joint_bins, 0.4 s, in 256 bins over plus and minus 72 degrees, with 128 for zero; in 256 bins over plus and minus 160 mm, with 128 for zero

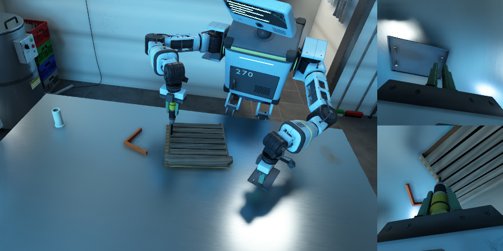R joints 122 51 -90 99 93 -93 47, 528 -287 178, 0 0 -100, 0 100 0, 32. L joints 97 21 -68 64 66 -92 -66, 627 179 38, 0 0 -100, 97 -25 0, 11. Torso joints 384. Base. Camera 1493 109 937, -74 -24 -63, -36 93 7

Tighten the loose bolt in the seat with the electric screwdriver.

129 128 129 128 129 126 125 34 128 128 128 128 128 128 128 25 128 128 128 128
